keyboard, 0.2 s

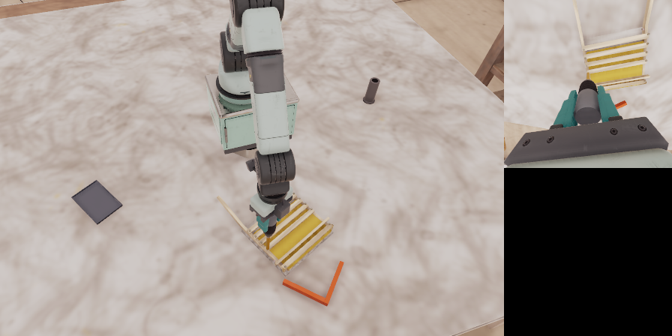R 45 814 479, -1 100 1, 74 0 67, 36. Camera 1010, 0 78 62, 100 0 0

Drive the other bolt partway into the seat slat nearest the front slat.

> r2 x36
